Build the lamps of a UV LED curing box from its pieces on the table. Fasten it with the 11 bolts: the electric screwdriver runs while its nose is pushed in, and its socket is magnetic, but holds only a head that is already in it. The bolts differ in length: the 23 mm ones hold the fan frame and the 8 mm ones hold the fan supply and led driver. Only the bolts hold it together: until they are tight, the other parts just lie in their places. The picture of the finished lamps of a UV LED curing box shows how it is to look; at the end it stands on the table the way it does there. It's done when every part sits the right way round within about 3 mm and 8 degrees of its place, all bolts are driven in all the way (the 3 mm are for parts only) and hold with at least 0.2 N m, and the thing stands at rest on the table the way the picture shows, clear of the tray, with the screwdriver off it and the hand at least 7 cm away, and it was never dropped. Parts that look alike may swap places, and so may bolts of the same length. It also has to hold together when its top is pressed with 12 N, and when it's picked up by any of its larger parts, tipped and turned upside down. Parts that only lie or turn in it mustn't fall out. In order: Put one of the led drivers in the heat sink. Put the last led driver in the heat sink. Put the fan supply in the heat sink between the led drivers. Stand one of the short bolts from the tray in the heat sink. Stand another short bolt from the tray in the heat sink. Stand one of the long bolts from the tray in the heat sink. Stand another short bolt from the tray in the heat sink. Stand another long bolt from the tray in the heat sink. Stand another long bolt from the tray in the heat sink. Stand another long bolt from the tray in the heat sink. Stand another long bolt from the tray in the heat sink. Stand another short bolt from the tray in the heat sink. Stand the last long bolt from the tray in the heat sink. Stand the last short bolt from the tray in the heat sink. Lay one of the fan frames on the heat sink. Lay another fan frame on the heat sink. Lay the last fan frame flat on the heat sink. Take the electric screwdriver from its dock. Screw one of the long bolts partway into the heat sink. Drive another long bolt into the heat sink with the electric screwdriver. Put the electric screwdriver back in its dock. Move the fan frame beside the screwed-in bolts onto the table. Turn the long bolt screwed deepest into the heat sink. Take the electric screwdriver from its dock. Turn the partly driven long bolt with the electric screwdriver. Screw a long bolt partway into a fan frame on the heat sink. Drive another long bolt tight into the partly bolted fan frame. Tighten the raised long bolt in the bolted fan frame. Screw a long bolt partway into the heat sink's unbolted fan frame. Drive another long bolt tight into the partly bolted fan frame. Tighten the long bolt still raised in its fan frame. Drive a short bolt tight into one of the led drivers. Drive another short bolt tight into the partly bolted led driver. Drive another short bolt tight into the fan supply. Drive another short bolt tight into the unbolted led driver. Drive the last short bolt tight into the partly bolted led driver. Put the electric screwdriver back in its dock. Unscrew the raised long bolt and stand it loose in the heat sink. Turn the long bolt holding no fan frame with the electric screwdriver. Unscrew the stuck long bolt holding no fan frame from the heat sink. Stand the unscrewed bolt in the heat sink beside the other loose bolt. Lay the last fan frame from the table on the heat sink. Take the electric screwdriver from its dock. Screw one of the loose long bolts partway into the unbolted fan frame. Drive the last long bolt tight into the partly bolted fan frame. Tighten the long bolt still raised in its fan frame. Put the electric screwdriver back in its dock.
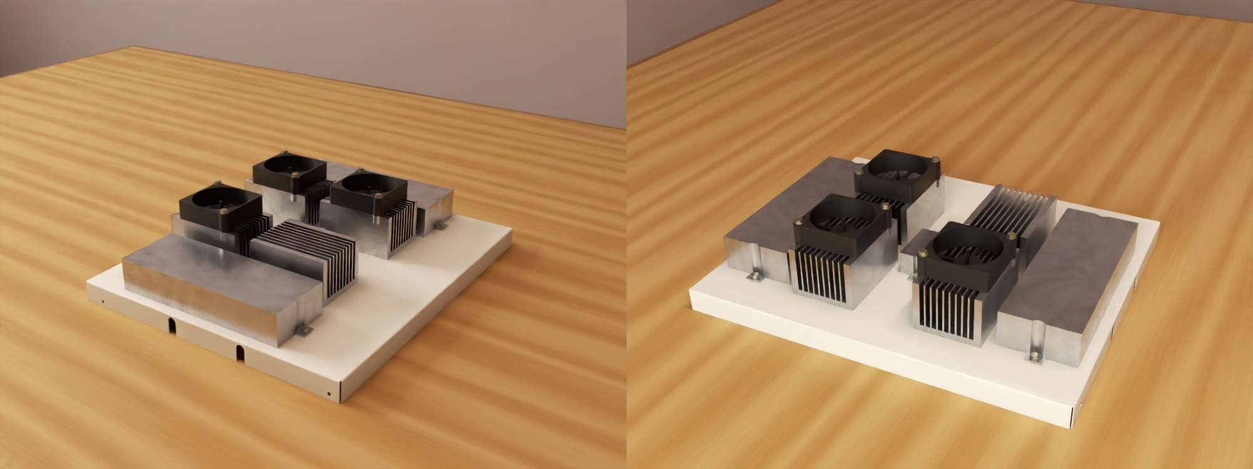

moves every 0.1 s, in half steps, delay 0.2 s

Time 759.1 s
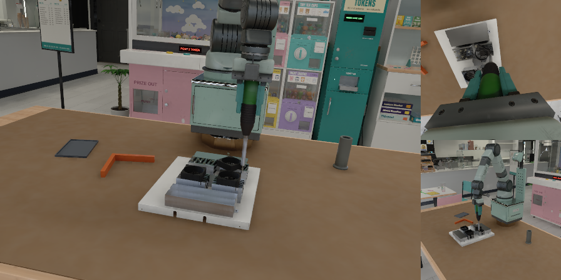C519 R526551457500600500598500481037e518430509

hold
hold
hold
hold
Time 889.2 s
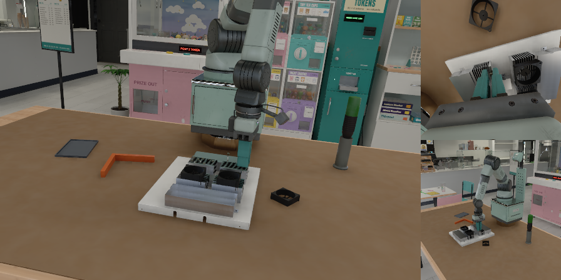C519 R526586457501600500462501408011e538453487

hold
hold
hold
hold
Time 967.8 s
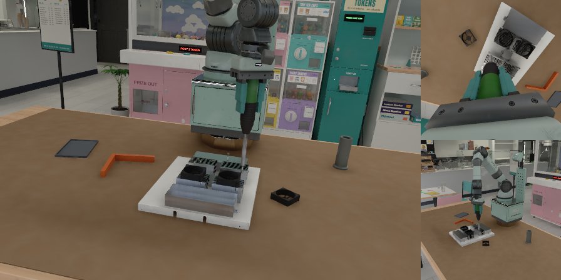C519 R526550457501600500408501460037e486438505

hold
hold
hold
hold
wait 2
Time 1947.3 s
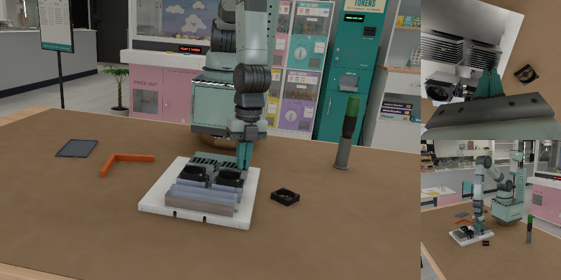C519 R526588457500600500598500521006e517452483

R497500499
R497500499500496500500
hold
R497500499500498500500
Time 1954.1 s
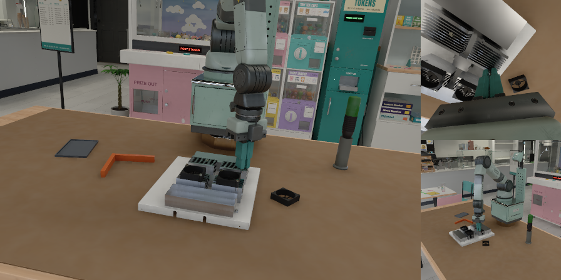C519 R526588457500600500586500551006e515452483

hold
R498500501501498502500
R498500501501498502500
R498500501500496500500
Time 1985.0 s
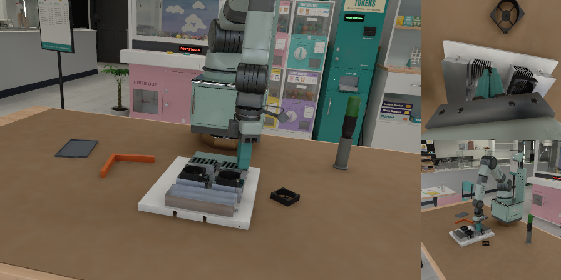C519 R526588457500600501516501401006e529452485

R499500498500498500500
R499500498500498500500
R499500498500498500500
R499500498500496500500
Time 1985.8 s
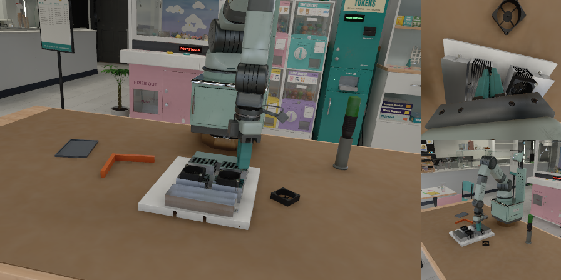C519 R526588457500600500519500402006e529452485

R501500497500498500500
R501500497500498500500
R501500497500496500500
hold
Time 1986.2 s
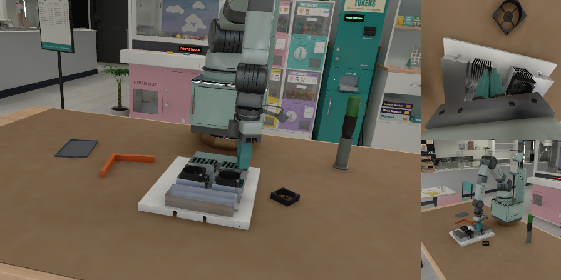C519 R526588457500600501520501402006e529452485

hold
R499500498497498499500
R499500498497496499500
hold
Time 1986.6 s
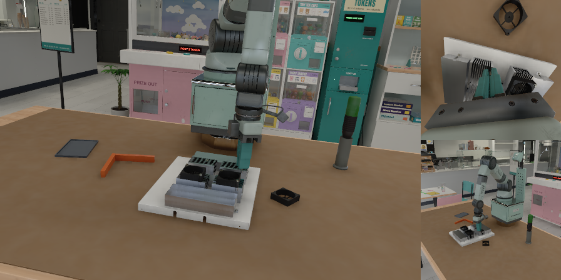C519 R526588457500600500522500402006e529452485

R499500498500498500500
R499500498500498500500
R499500498500496500500
hold
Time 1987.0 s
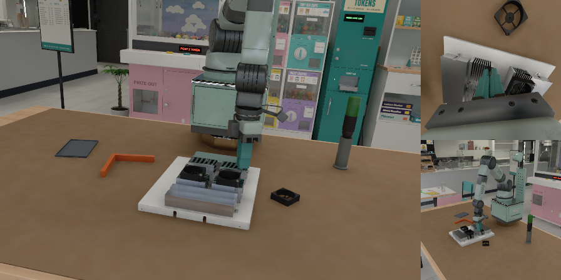C519 R526588457500600500524500403006e528452485

hold
R501500497500498500500
hold
R499500498498498501500
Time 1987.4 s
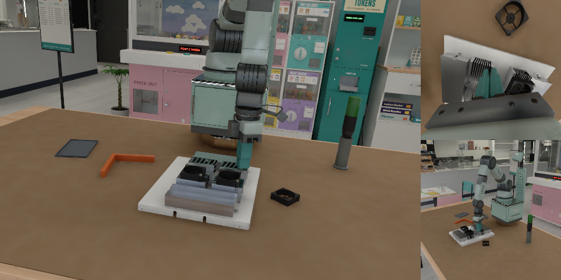C519 R526588457501600500526500403006e528452485

R499500498498496501500
hold
hold
R499500498500498500500
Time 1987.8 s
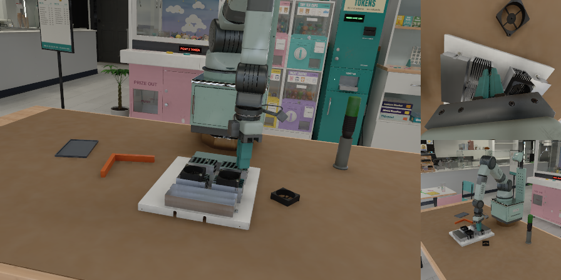C519 R526588457500600500528500404006e528452485

hold
R499500498500496500500
hold
R501500497
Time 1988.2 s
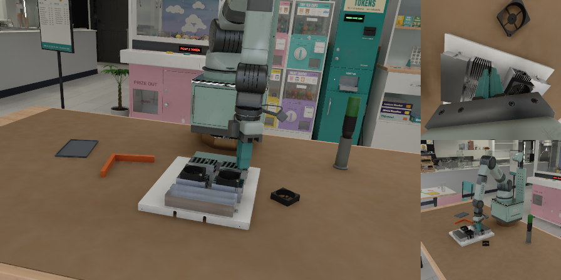C519 R526588457500600500529500404006e528452485

R501500497498498501500
hold
R501500497498496501500
hold
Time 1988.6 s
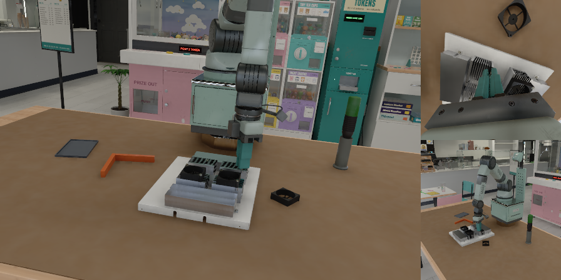C519 R526588457500600500530500405006e528452485

hold
R501500497500498500500
hold
R501500497499496498500
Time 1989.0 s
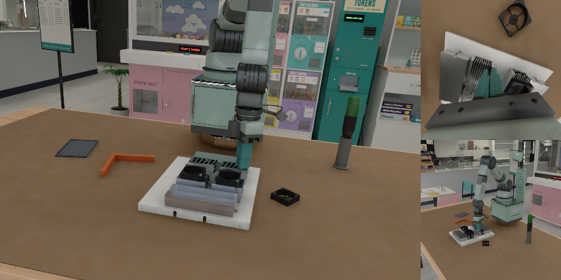C519 R526588457500600500532500405006e528452485

hold
hold
R499500498498498501500
R499500498498496501500
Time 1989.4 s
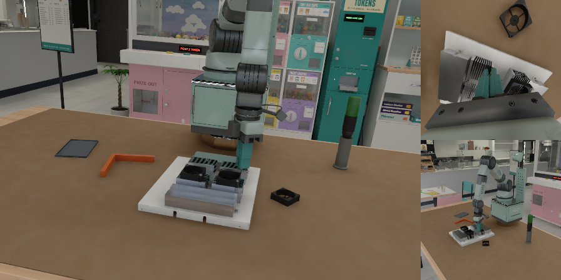C519 R526588457500600500534500406006e527452485

hold
R499500498500498500500
R499500498500498500500
R499500498500496500500
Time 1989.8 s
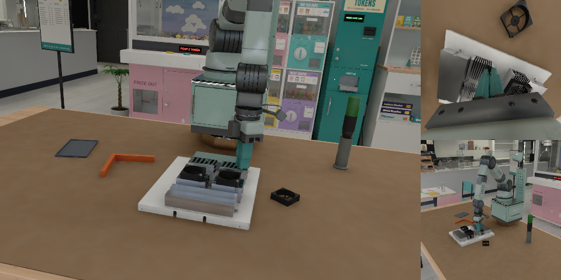C519 R526588457500600500535500406006e527452485

hold
hold
R499500498500498500500
hold
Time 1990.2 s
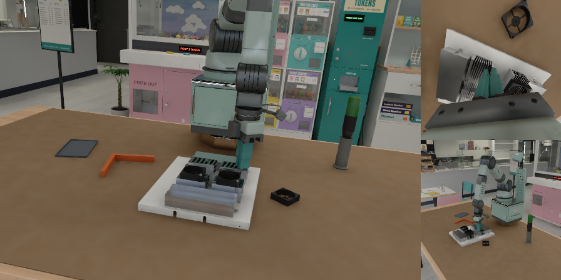C519 R526588457500600500537500407006e527452485

R499500498500496500500
hold
hold
R499500498498498501500
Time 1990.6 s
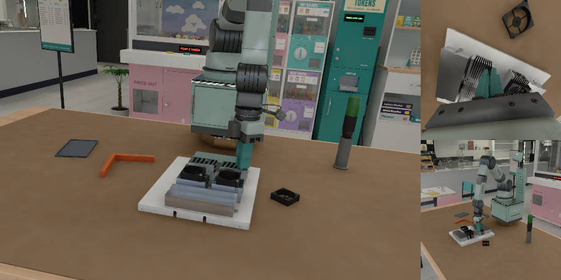C519 R526588457500600500539500408006e527452484

hold
R501500497500498500500
R501500497500496500500
hold
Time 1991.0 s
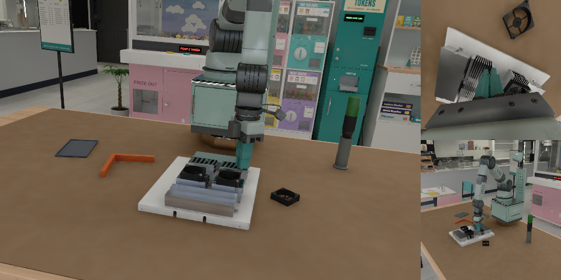C519 R526588457500600500540500408006e527452484

hold
R501500497498498501500
R501500497498496501500
hold
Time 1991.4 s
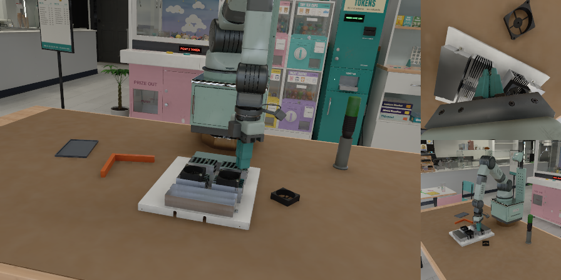C519 R526588457500600501542500409006e527452484

hold
R501500497499498498500
R501500497499496498500
hold
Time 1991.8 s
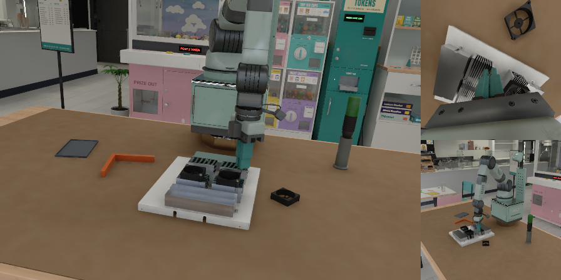C519 R526588457500600500543500410006e527452484

hold
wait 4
R501500497498500501514
R501500497498500501504
R501500497500502500500
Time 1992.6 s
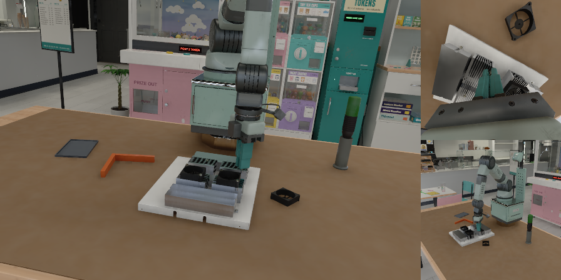C519 R526588457501600500545500411006e526452484

R500502500500512500500
R499502503500524500500
R501500502500530500500
R500500500500534500500
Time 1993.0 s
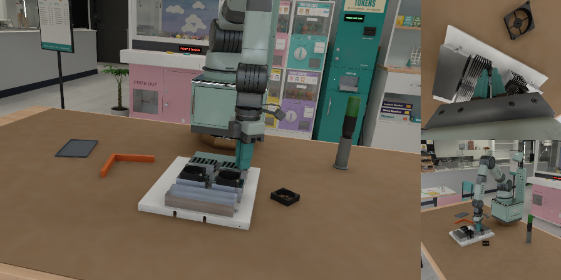C519 R526588456500600500540500408010e527452484

R500500500500534500500
R501500502500530500500
R501498502500518500500
hold
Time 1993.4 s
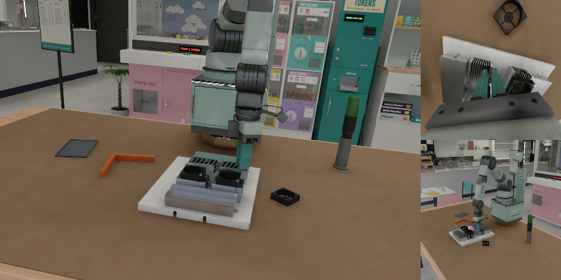C519 R526588456500600500517500401010e529452485

R500500500500502500500
R500500500500500500490
hold
hold
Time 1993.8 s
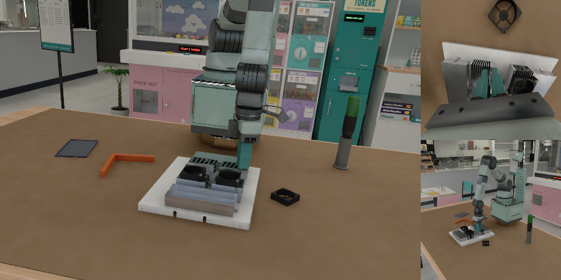C519 R526588456500600500511500401010e530452485

hold
hold
hold
hold
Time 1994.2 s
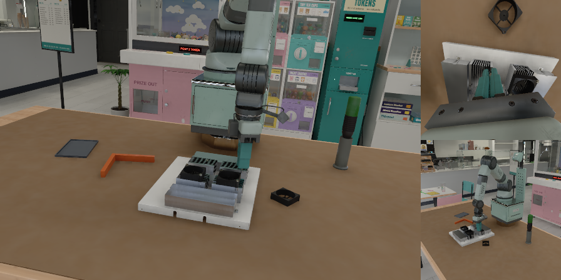C519 R526588457500600500512500401006e529452485

hold
hold
hold
hold
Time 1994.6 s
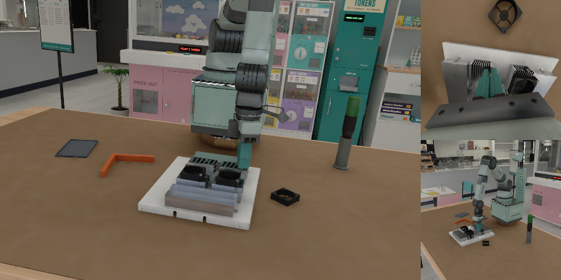C519 R526588457500600500512500401006e529452485

hold
hold
R500500500
R500500500500498500500
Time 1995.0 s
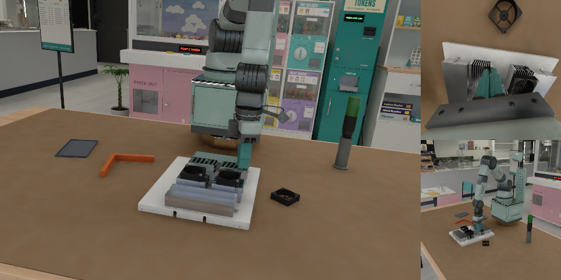C519 R526588457500600500512500401006e529452485

hold
R498500501500498500500
R498500501500498500500
R498500501500496500500
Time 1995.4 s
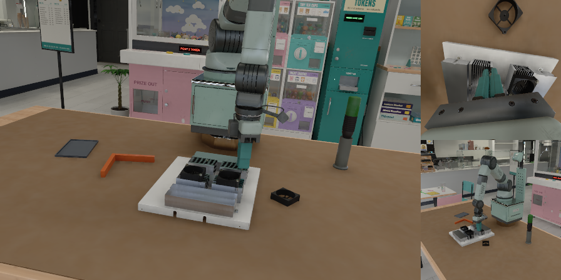C519 R526588457500600500513500401006e529452485

hold
hold
R498500501500498500500
hold
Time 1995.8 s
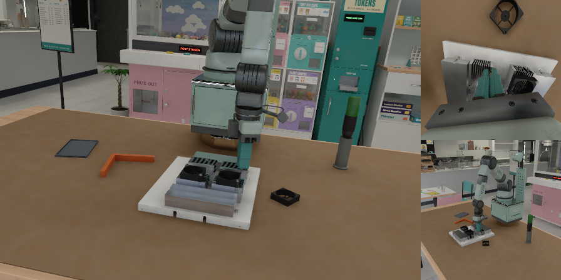C519 R526588457500600500514500401006e529452485

R498500501500496500500
hold
hold
R499500503501498502500
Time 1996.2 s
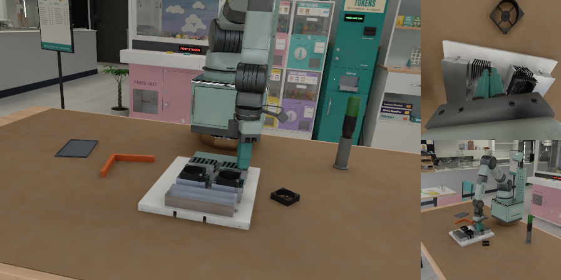C519 R526588457501600499516499401006e529452485

R499500503501496502500
hold
R499500503500498500500
R501500502500498500500
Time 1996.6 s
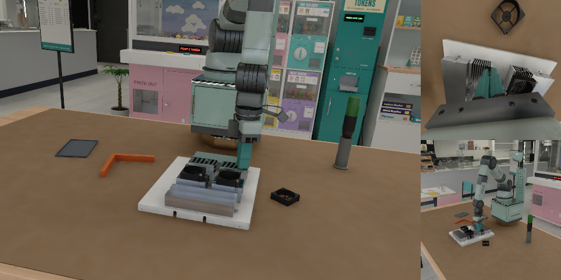C519 R526588457500600500518500402006e529452485

R501500502502496499500
hold
R499500503500498500500
R499500503500498500500
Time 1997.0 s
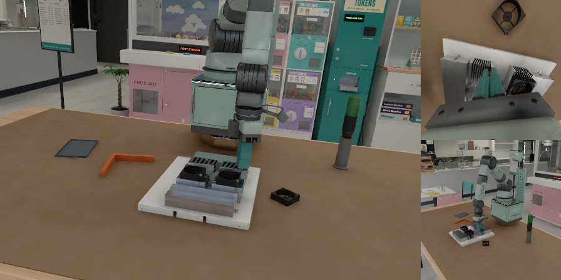C519 R526588457500600500520500402006e529452485

hold
R499500503502496499500
hold
hold
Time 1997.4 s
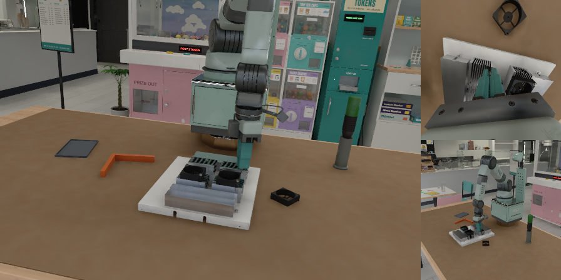C519 R526588457500600499521499402006e528452485

R501500502501498502500
R501500502501496502500
hold
R499500503500498500500
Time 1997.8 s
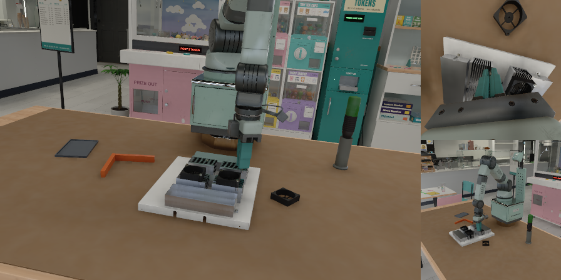C519 R526588457500600500523500403006e529452485

R501500502500498500500
R501500502502496499500
hold
R501502502500498500500
